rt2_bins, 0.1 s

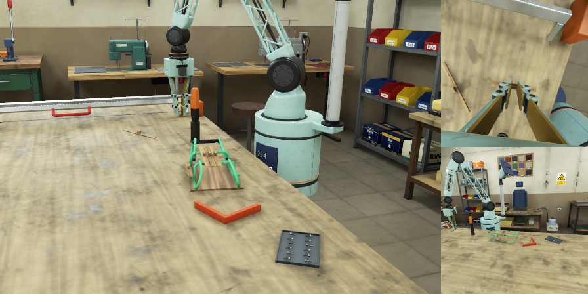R 267 -425 78, -1 0 -100, -95 32 1, 17. Base. Camera 1497 1235 547, -64 -71 -30, -75 66 1

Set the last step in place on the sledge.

0 134 134 132 128 127 142 241 128 128 128
